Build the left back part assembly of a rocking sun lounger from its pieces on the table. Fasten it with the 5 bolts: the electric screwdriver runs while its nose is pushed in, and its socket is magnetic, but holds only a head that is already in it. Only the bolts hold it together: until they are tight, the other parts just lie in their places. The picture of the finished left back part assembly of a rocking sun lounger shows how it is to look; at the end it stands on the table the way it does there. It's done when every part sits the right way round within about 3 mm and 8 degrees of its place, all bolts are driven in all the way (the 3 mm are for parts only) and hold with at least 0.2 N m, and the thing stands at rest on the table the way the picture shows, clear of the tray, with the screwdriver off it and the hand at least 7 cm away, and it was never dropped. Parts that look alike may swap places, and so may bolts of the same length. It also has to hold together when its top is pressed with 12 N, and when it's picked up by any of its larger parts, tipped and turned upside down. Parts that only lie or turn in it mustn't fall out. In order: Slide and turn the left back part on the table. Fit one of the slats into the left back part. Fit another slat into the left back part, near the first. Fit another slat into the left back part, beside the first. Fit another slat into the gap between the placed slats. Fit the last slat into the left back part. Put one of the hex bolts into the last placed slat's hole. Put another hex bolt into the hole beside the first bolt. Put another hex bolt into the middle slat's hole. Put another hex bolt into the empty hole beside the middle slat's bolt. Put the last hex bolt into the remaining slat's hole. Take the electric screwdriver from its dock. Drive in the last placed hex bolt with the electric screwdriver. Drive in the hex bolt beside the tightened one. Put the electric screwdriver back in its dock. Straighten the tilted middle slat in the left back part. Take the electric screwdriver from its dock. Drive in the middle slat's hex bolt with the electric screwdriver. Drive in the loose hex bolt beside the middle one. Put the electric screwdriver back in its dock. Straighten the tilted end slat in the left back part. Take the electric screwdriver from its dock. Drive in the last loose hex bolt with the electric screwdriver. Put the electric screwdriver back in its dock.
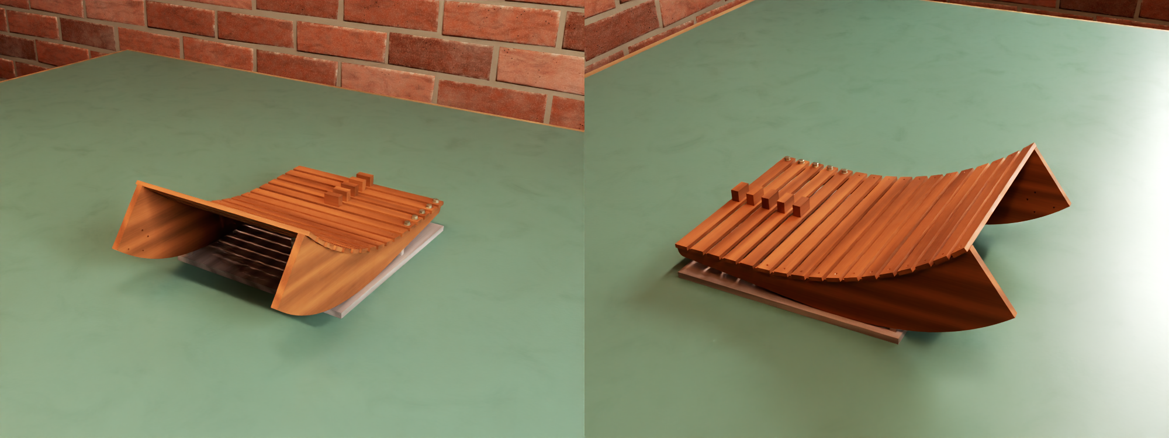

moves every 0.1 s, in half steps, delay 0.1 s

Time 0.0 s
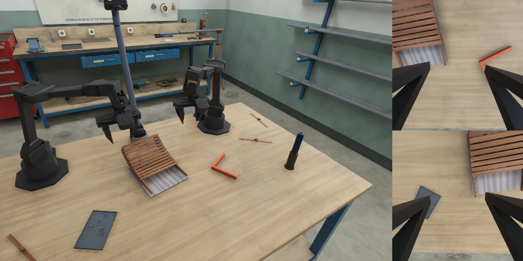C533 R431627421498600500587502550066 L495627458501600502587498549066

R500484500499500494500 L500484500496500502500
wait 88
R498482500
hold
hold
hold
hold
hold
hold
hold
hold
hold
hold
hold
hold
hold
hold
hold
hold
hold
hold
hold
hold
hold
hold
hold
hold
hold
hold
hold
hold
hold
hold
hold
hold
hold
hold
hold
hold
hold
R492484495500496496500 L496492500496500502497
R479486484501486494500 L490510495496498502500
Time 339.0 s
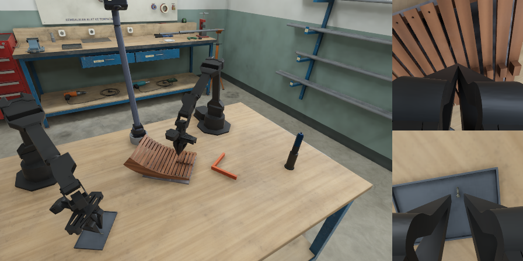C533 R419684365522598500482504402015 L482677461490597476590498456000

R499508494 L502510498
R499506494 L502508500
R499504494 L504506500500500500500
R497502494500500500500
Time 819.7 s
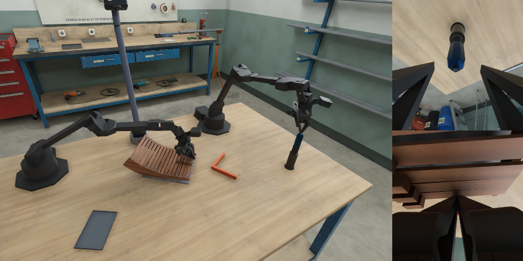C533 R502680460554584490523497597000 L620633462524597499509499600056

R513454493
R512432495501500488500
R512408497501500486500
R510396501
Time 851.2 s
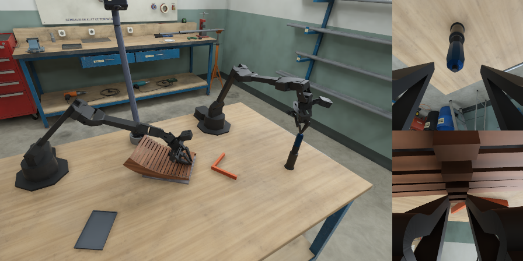C533 R498678449568573490519496598017 L620633462524597499509499600056

hold
hold
hold
hold
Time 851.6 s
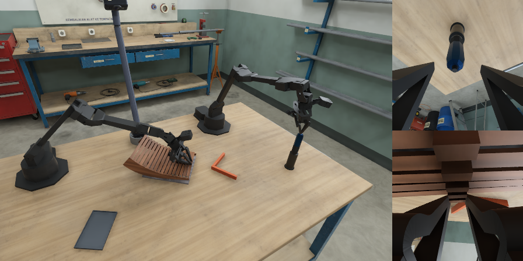C533 R498678449568573490519496598017 L620633462524597499509499600056

hold
hold
hold
hold
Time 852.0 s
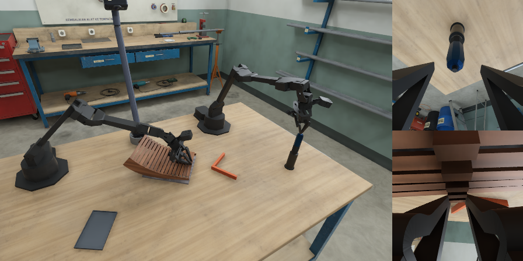C533 R498678449568573490519496598017 L620633462524597499509499600056

hold
hold
hold
hold
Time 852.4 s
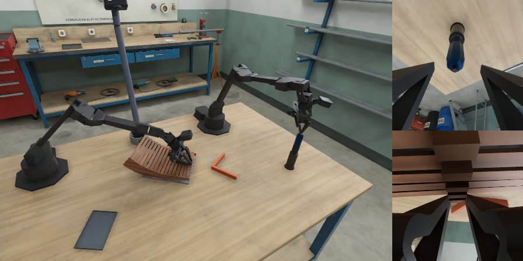C533 R498678449568573490519496598017 L620633462524597499509499600056

hold
hold
hold
hold
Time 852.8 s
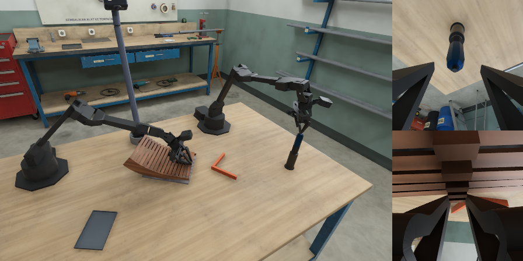C533 R498678449568573490519496598017 L620634462524597499509499600056

hold
hold
hold
hold
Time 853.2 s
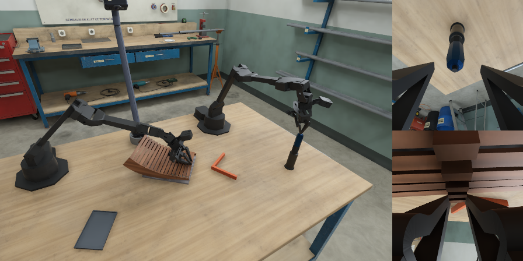C533 R498678449568573490519496598017 L620634462524597499509499600056

hold
hold
hold
hold
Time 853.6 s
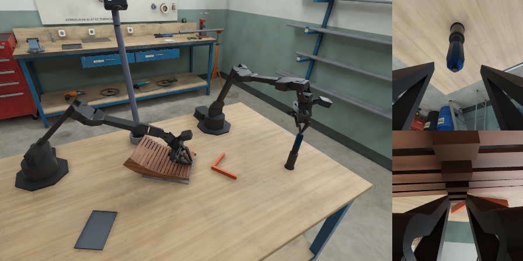C533 R498678449568573490519496598017 L620634462524597499509499600056

hold
hold
hold
hold
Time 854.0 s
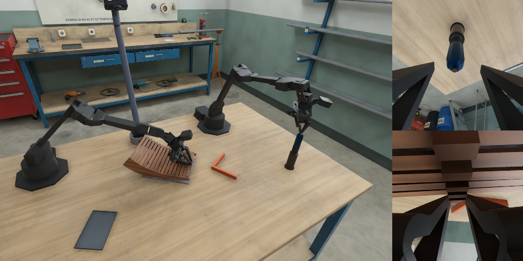C533 R498678449568573490519496598017 L620634462524597499509499600056

hold
hold
hold
hold
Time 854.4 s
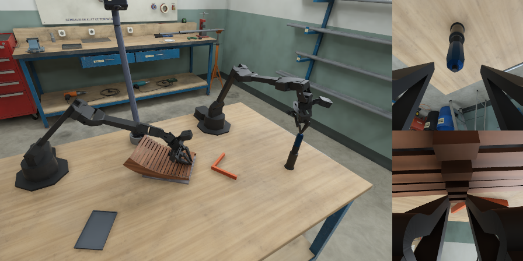C533 R498678449568573490519496598017 L620634462524597499509499600056

hold
hold
hold
hold
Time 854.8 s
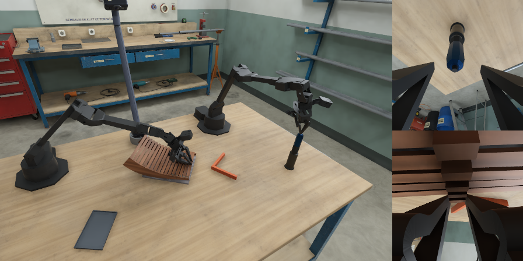C533 R498678449568573490519496598017 L620634462524597499509499600056

hold
hold
hold
hold
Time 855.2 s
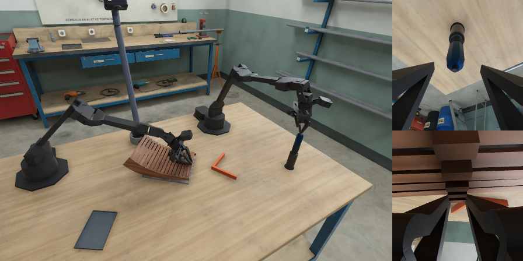C533 R498678449568573490519496598017 L620634462524597499509499600056

hold
hold
hold
hold
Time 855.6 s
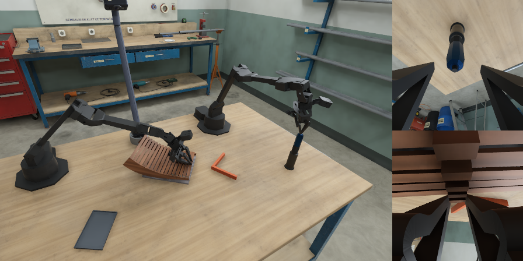C533 R498678449568573490519496598017 L620634462524597499509499600056

hold
hold
hold
hold
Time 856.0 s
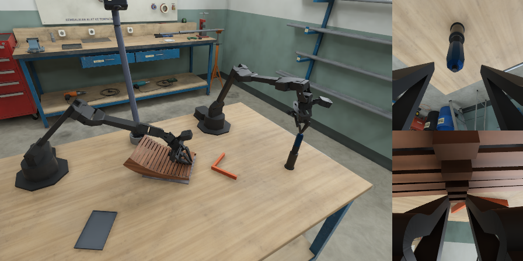C533 R498678449568573490519496598017 L620634462524597499509499600056

hold
hold
hold
hold
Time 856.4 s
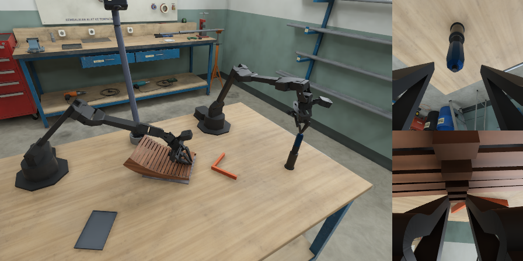C533 R498678449568573490519496598017 L620634462524597499509499600056

hold
hold
hold
hold
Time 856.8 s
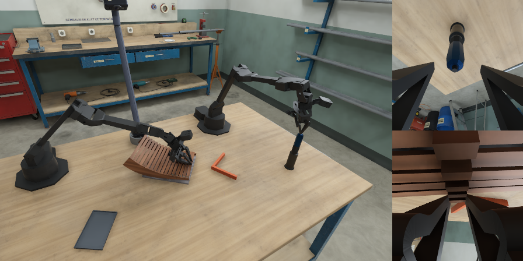C533 R498678449568573490519496598017 L620634462524597499509499600056

hold
hold
hold
hold
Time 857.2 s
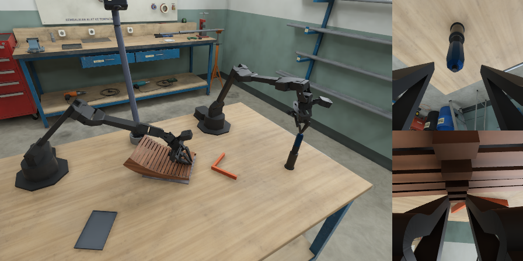C533 R498678449568573490519496598017 L620634462524597499509499600056

hold
hold
hold
hold
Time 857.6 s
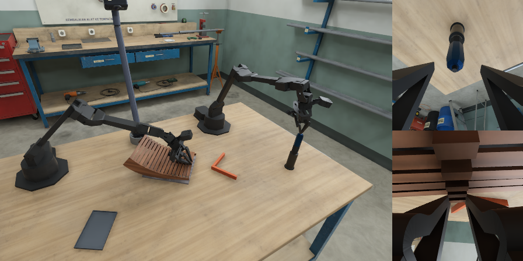C533 R498678449568573490519496598017 L620634462524597499509499600056

hold
hold
hold
hold
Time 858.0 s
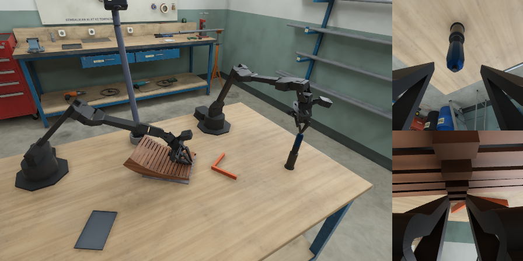C533 R498678449568573490519496598017 L620634462524597499509499600056

hold
hold
hold
hold
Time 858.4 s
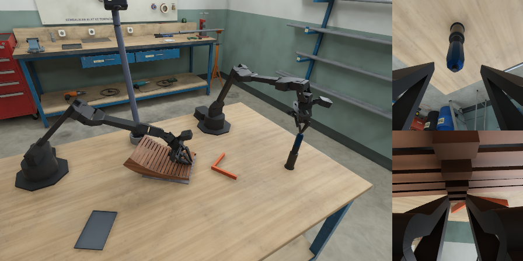C533 R498678449568573490519496598017 L620634462524597499509499600056

hold
hold
hold
hold
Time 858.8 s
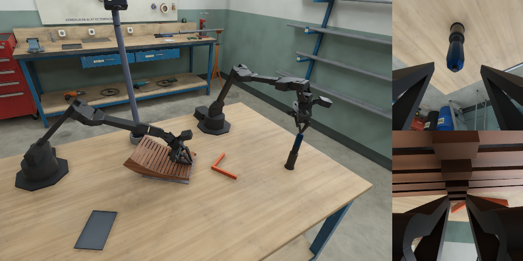C533 R498678449568573490519496598017 L620634462524597499509499600056

hold
hold
hold
hold
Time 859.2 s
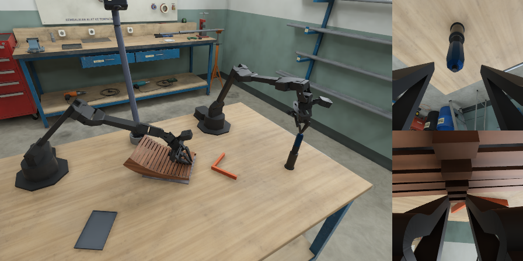C533 R498678449568573490519496598017 L620634462524597499509499600056

hold
hold
hold
hold
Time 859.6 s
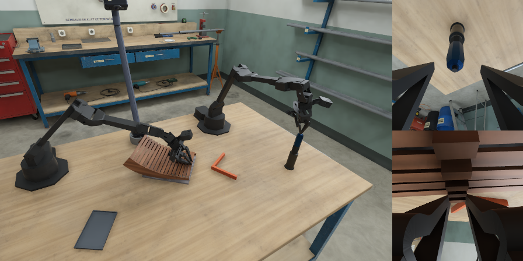C533 R498678449568573490519496598017 L620634462524597499509499600056

hold
hold
hold
hold
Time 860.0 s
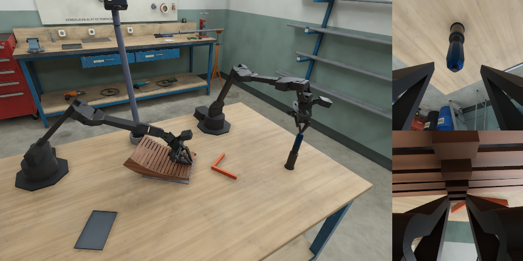C533 R498678449568573490519496598017 L620634462524597499509499600056

hold
hold
hold
hold
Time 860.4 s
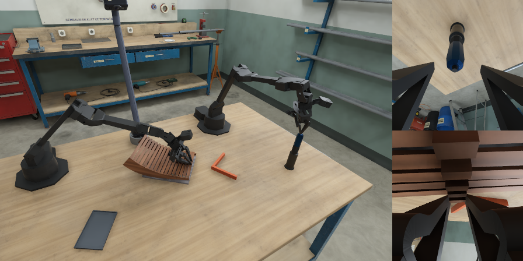C533 R498678449568573490519496598017 L620634462524597499509499600056

hold
hold
hold
hold
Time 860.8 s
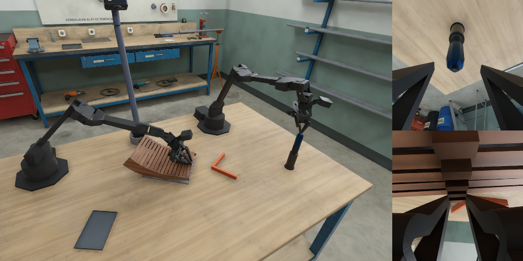C533 R498678449568573490519496598017 L620634462524597499509499600056

hold
hold
hold
hold
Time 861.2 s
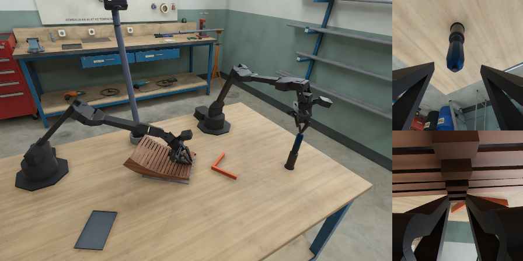C533 R498678449568573490519496598017 L620634462524597499509499600056

hold
hold
hold
hold
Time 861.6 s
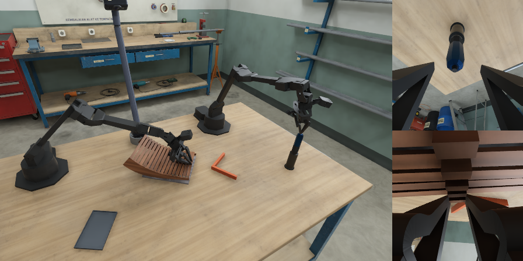C533 R498678449568573490519496598017 L620634462524597499509499600056

hold
hold
hold
hold
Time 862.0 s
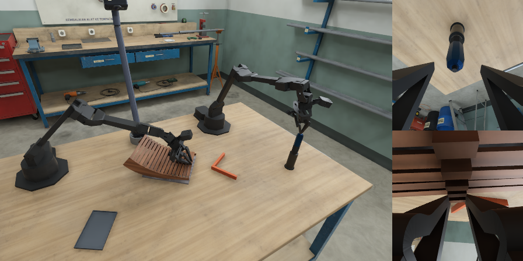C533 R498678449568573490519496598017 L620634462524597499509499600056

hold
hold
hold
hold
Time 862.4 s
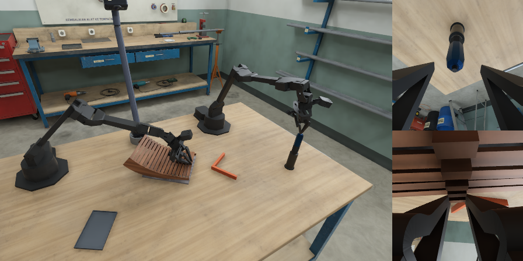C533 R498678449568573490519496598017 L620634462524597499509499600056

hold
hold
hold
hold
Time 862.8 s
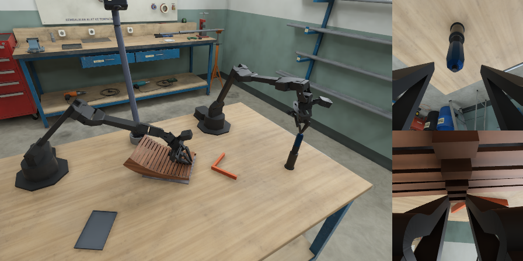C533 R498678449568573490519496598017 L620634462524597499509499600056

hold
hold
hold
hold
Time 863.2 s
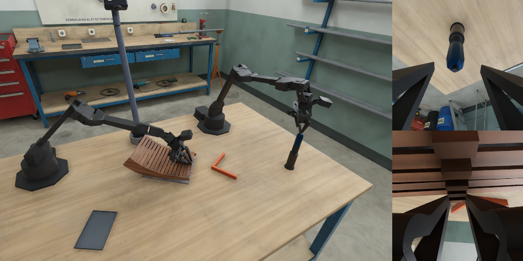C533 R498678449568573490519496598017 L620634462524597499509499600056

hold
hold
hold
hold
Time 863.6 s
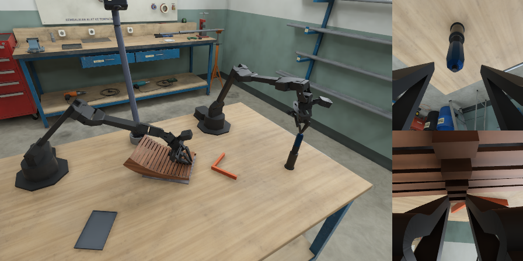C533 R498678449568573490519496598017 L620634462524597499509499600056

hold
hold
hold
hold
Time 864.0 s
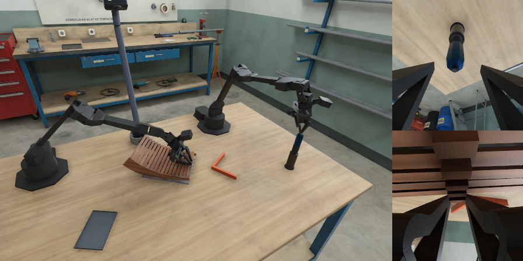C533 R498678449568573490519496598017 L620634462524597499509499600056

hold
hold
hold
hold
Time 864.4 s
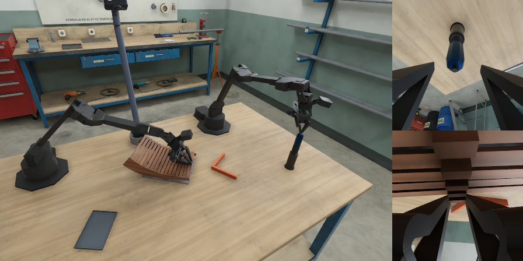C533 R498678449568573490519496598017 L620634462524597499509499600056

hold
hold
hold
hold
